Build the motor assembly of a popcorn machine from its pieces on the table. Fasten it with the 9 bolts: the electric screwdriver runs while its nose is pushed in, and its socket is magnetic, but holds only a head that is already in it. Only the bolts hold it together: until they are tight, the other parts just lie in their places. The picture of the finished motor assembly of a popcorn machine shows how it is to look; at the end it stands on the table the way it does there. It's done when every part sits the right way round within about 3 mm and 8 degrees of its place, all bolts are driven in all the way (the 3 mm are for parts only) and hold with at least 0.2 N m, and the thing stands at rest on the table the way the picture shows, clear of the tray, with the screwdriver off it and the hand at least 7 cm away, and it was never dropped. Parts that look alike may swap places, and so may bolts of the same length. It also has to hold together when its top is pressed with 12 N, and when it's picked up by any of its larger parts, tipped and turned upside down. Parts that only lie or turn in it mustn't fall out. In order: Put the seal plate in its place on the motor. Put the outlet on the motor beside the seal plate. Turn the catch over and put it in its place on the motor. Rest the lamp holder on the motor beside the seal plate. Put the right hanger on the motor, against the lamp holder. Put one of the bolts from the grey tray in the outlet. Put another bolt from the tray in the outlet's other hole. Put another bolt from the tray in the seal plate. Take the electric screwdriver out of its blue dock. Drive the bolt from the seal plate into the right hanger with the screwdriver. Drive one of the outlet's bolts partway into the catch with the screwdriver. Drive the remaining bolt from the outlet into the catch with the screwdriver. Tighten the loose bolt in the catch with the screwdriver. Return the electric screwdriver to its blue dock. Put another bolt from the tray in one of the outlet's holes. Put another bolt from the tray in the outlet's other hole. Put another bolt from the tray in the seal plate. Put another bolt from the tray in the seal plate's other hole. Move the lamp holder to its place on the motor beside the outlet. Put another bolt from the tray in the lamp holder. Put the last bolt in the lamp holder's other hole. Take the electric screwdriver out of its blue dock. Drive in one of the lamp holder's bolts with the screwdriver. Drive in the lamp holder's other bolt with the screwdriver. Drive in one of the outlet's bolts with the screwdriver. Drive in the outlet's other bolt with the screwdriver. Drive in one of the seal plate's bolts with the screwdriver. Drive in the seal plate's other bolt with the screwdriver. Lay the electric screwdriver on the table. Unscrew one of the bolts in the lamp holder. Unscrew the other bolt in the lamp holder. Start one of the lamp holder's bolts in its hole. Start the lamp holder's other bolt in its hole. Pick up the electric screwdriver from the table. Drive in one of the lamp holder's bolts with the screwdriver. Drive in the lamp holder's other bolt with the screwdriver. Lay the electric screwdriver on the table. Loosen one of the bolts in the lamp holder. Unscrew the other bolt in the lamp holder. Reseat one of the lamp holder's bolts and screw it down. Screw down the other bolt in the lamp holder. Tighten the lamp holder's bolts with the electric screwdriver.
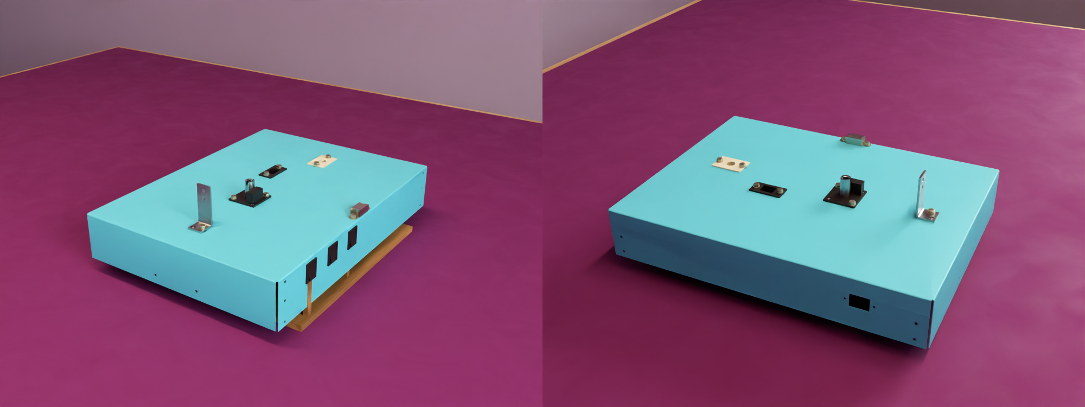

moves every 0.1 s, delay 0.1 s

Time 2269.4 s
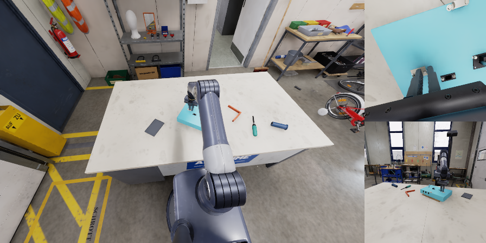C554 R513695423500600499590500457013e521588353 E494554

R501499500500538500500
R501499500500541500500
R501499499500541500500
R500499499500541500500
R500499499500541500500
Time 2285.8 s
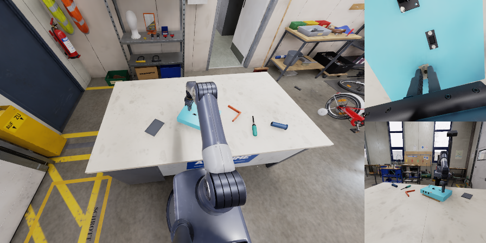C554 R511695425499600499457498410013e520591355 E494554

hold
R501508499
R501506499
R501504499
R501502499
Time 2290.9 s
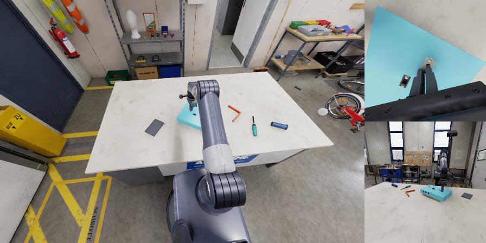C554 R513695423500600499478501597006e521588354 E494554

R500500499501540500500
R500500499501540500500
R500500499500539500500
R500500500500539500500
R500500500500540500500
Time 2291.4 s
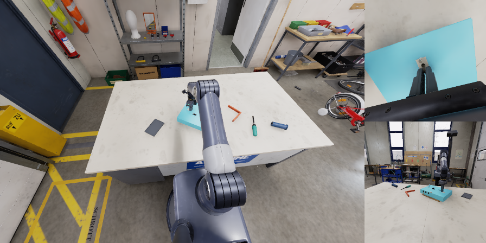C554 R513695423500600499551500586006e521588354 E494554

R500500500500532501500
R500500500501516501500
hold
hold
hold
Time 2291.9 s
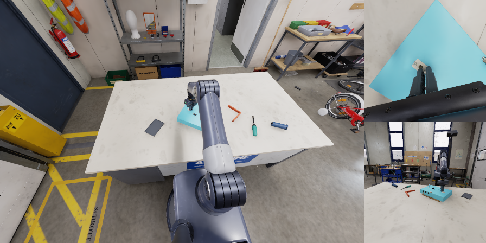C554 R513695423500600499584501555006e521588354 E494554

hold
hold
hold
hold
hold
hold
hold
hold
hold
hold
hold
hold
hold
hold
hold
R500499500
hold
R500499500500500500500
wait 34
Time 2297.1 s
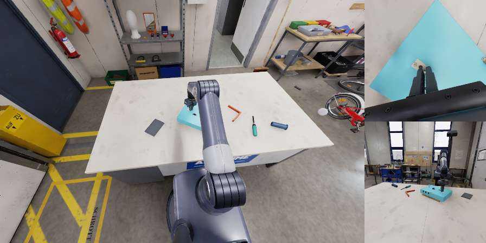C554 R513695423500600499584501555006e521588354 E494554

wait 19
R500499499
R500498499
hold
R500498499
hold
hold
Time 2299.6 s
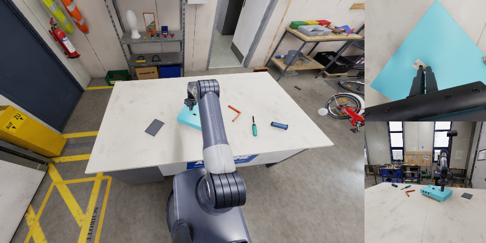C554 R513694423500600499584500555006e521587353 E494554

hold
hold
hold
hold
hold
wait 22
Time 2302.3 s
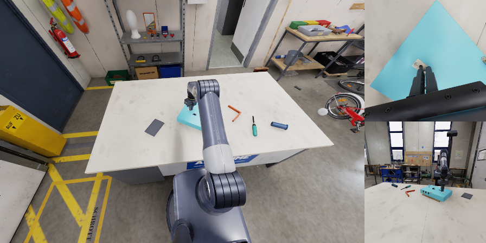C554 R513694423500600499584500555006e521587353 E494554

hold
hold
hold
hold
hold
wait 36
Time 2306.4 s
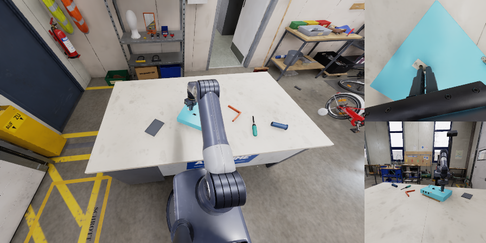C554 R513694423500600499584501555006e521587353 E494554

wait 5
R501499499
R501500500
hold
R502500499
R501500499
R501501499
hold
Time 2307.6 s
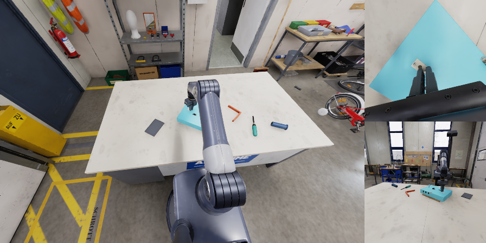C554 R513695423500600499584501555006e521588354 E494554

hold
R500499499
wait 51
R500500499
hold
hold
hold
hold
hold
hold
hold
hold
hold
hold
hold
hold
hold
hold
hold
hold
hold
hold
hold
hold
R501500499
hold
hold
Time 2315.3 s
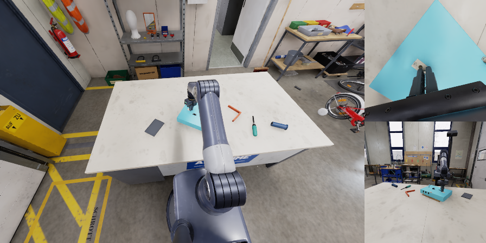C554 R513695423500600499584501555006e521588354 E494554

hold
hold
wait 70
R501500500500500500514
R501500500500500500508
hold
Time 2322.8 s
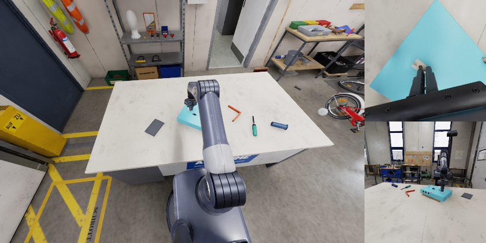C554 R513695423500600499584501555013e521588354 E494554

R500499499
hold
hold
hold
hold
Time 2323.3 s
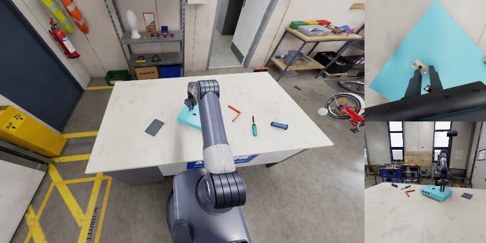C554 R513695423500600499584501555014e521588354 E494554

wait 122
R500498499500500500503
R500498500
R500498500500489500500
R501499500500469500496
R501499499501456500500
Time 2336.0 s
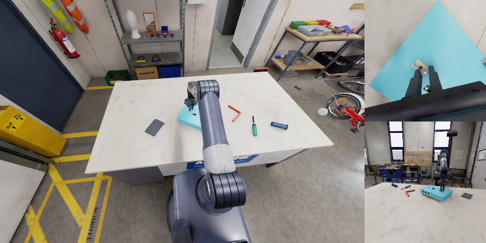C554 R513695423500600499575501566017e521588354 E494554

R501499499500452500500
R500499499500451500500
R500500499500451500500
R501499498500451500500
R501499499500452500500
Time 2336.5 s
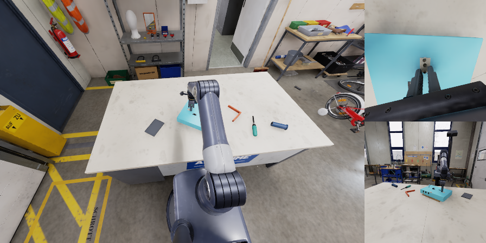C554 R513695423500600499492501600013e521588354 E494554

R501499499500452501500
R501500499500450500500
R501499499500451500500
R500499499500451500500
R501499499500451500500
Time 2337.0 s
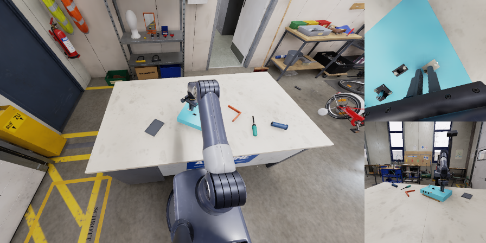C554 R514695423500600499415500553013e521588354 E494554

R500499499500452500500
R500499499500452500500
R501499500500451500500
R501499500500451500500
R500500499500451500500
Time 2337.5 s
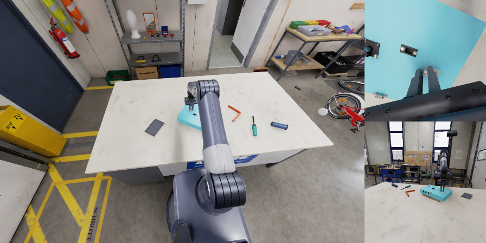C554 R514695423500600499407500464013e521588354 E494554

R499500499500451500500
R500499499500451500500
R501498499500451500500
R501499499500451500500
R500499500500451500500
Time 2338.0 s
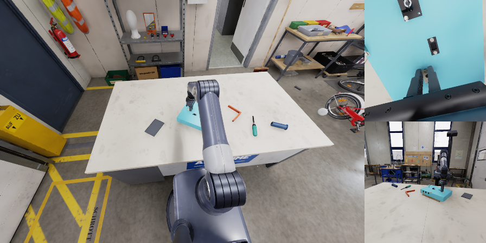C554 R514695423500600499474499403013e521588354 E494554

R500499500500451500500
R500499499501451500500
R501499499501451500500
R501499499500452500500
R501500500500451500500
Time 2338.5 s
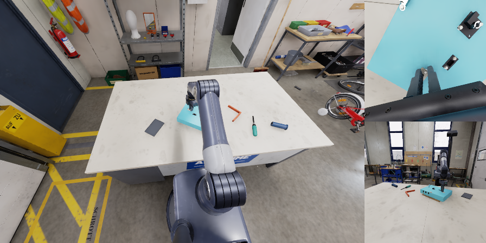C554 R513695423500600500555500417013e521587353 E494554

R500500499500462500500
R500499499500482500500
R500499499500495500500
hold
hold
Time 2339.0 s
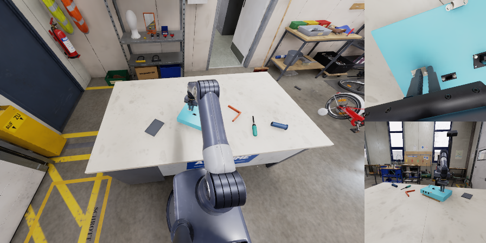C554 R513695423500600500590500457013e521588354 E494554

hold
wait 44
R501500499500500499500
R500501499
R500502499
R500502499
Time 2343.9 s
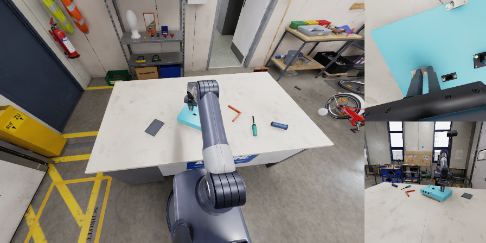C554 R513695423501600499590499456013e521588354 E494554

R501504499
R501506499
R501507499
R501508498
hold
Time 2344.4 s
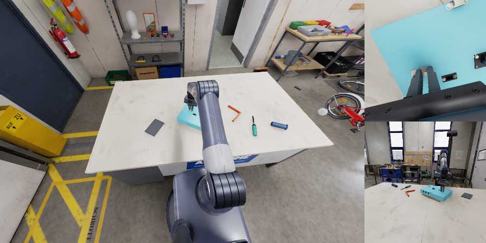C554 R513695424501600500590499456013e521588354 E494554

R500508498499500499500
R500509498498500498500
R500509498497500499500
R501509498497500501500
R501509498498500502500
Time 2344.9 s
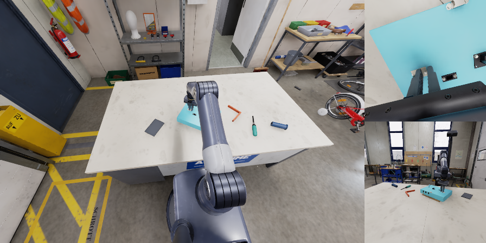C554 R513695424501600498590498456013e520590355 E494554

R500509498499500502500
R500509498501500501500
R500509498503500500500
R500509498503500498500
R500509498503500497500
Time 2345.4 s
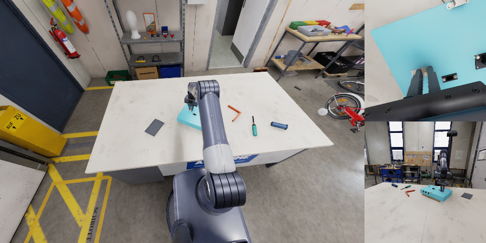C554 R513695424499600501590501457013e521588354 E494554

R500509498501500497500
R500509498499500497500
R500509498497500498500
R500509498496500500500
R500509498497500501500
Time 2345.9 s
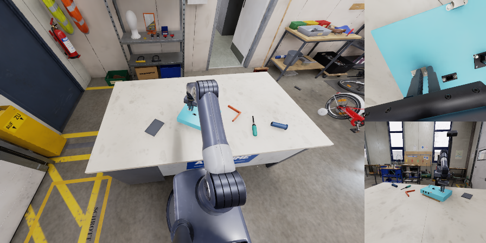C554 R513695424502600501590498457013e520588354 E494554

R500509499499500501500
hold
hold
R501507498
R501505498
R501503498
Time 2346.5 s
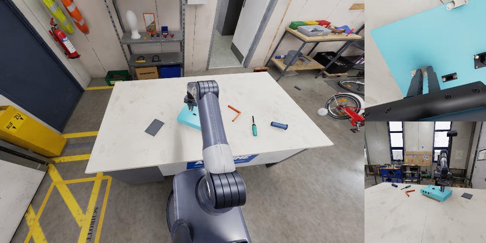C554 R513695424501600500590499457013e520588354 E494554

R501501498
R501499498
R501498498500500500500
R500497498500500501500
R500497499
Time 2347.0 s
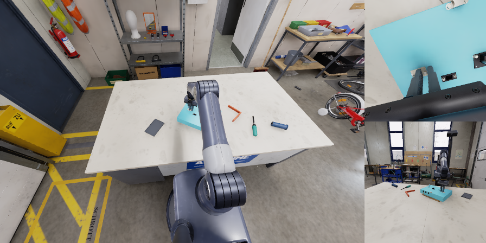C554 R513695423501600499590499457013e521588353 E494554

hold
hold
R500499499501500500497
R500499499501500500497
R500499499500500500497
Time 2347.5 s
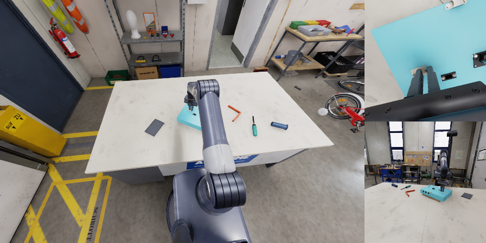C554 R513695423500600500590500457010e521587353 E494554

R501500500500500500497
hold
R501500500500500501497
hold
hold
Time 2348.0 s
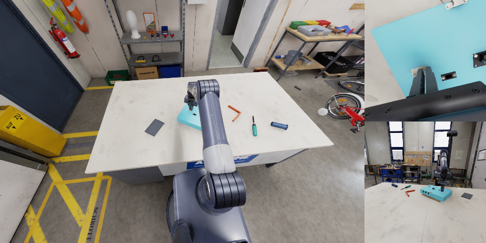C554 R513694423499600499590500457006e521587354 E494554

hold
hold
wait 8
R501500499501511499500
R501500499501528499500
R501500499500537500500
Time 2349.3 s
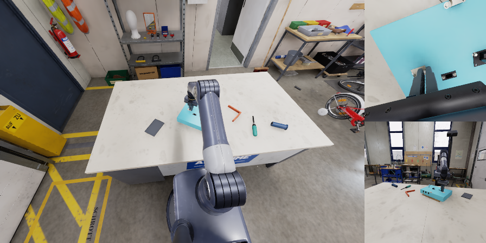C554 R513694423500600500584500446006e521587353 E494554

R501500499500540500500
R501500499500541500500
R501500499500541500500
R501500499500540500500
R501501499500540500500
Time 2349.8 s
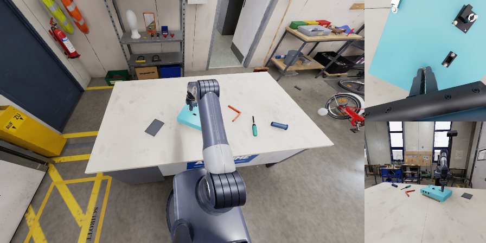C554 R513694423500600500523500403006e521587353 E494554

R501501499500540500500
R501500498500540500500
R501500498499540500500
R501501498499541500500
R501501498500540500500
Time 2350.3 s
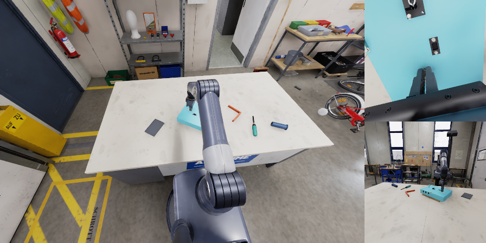C554 R517693421500600500449499414006e524586351 E494554

R501500498500540500500
R501500498499540500500
R501501498499541500500
R500501498499540500500
R500500498499540500500
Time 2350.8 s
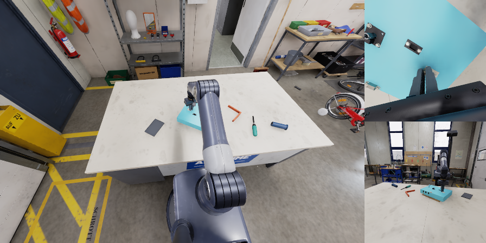C554 R517693421500600500405500467006e524586351 E494554

R500500498500540500500
R500500498500540500500
R500501498500540500500
R500500498500541501500
R500500498499540501500
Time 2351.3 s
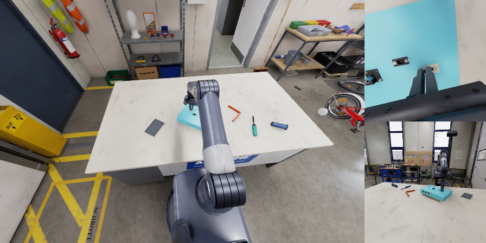C554 R513695423500600500413500549006e521587353 E494554

R500501498499540500500
R499500498500541500500
R499500498500540500500
R499500498500540501500
R499501499500540501500
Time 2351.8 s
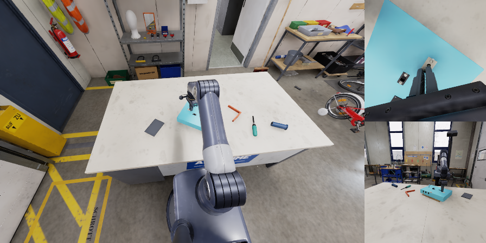C554 R513695423500600499473501596006e521587353 E494554

R499500499500539500500
R499500499500540500500
R499500499500540501500
R499500499500540501500
R499500499500540500500
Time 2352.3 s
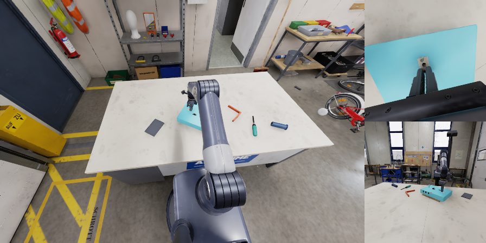C554 R513695423500600499547501588006e521588354 E494554

R500500499500540500500
R500500499500530500500
R500500500500513500500
hold
hold
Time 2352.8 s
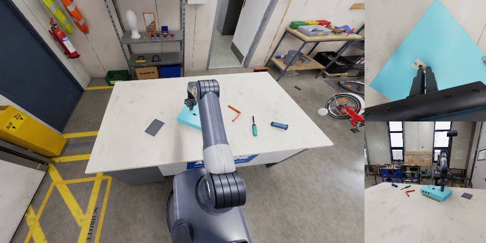C554 R513695423500600499584501555006e521588354 E494554

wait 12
R500499500
hold
R500498500
R499498500
hold
R499498500501500501500
hold
hold
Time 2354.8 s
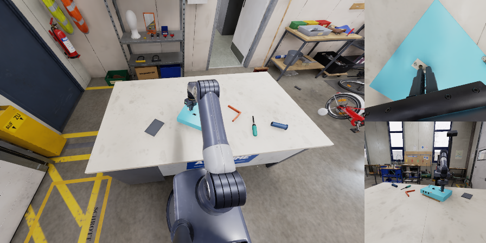C554 R513695423500600499584501555006e521587353 E494554

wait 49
R500497500
hold
hold
hold
hold
hold
hold
hold
hold
hold
hold
hold
hold
hold
hold
hold
hold
hold
hold
hold
hold
hold
hold
hold
R501499500501500500507
hold
R501499500500500500500
hold
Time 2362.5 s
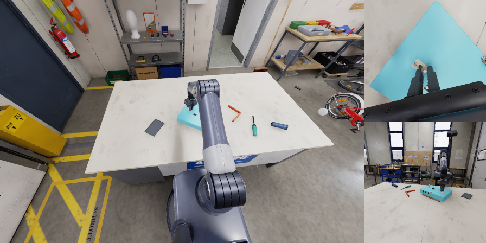C554 R513694423500600500584500555013e521587353 E494554

hold
hold
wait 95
R500499499500500500503
R500493499500497499500
R500486499500492498515
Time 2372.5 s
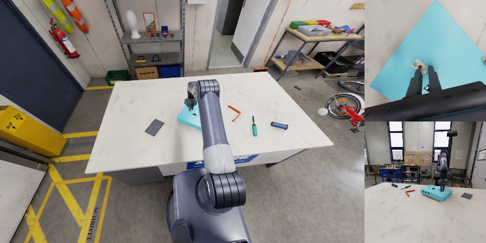C554 R513694423500600499583500555016e521588353 E494554

R500486498501485496500
R500489497501478493519
R499493497500475492500
R498494498500474492516
R499496498501474492500
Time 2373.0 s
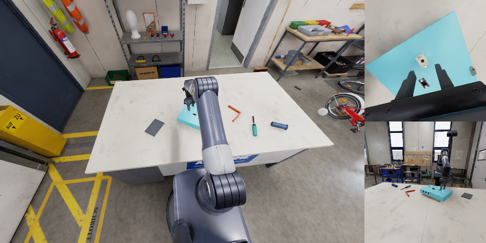C554 R513688422512599503553491584053e517582351 E494554

R500496498501475492509
R500497498501475492500
R499498499501474492500
R498499499500474492500
R498499499500475492500
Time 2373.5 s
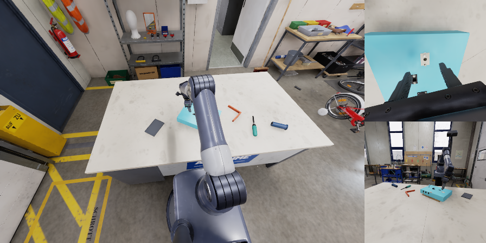C554 R512688422523596513504486599062e513579349 E494554

R499498498501475493500
R498498498501475493505
R498500499501475492500
R497501500501475492500
R497501499501475492500
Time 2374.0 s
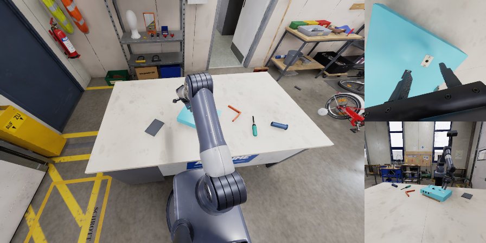C554 R511688422527592527455488588062e510575346 E494554

R497501499501475492505
R497502499500474492500
R498504500500474492497
R499506500501475493500
R499507499501476493500
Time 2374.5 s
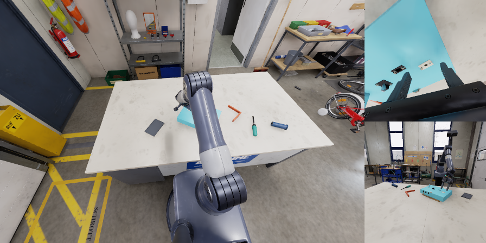C554 R509690422524588541417497556064e509573345 E494554

R499505498500484495500
hold
hold
hold
hold
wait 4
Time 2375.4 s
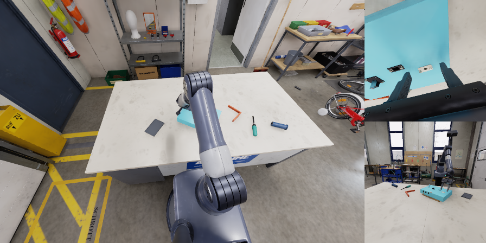C554 R509691421522587544410500544064e509573345 E494554

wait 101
R501498500500497500495
R500494501499492499500
R500492502497487498485
R499494502495482497500
R499497501495481497488
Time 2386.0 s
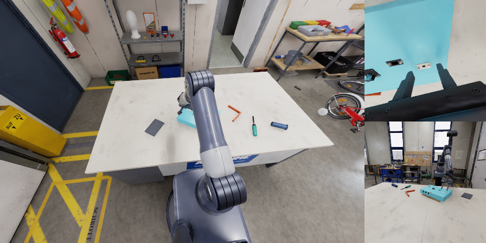C554 R509689422517588544405504530048e511572345 E494554

R500498501495481497500
R500499500495481497491
R499499500495481497500
R500499501496481496492
R500499502495480496500
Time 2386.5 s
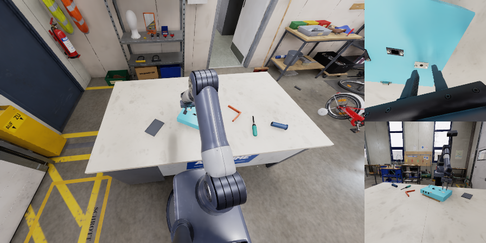C554 R508689423507592539401512489022e515571345 E494554

R499500501494479497495
R499500501495478497500
R500500500495477496500
R500500500494475495500
R500500501493474495500
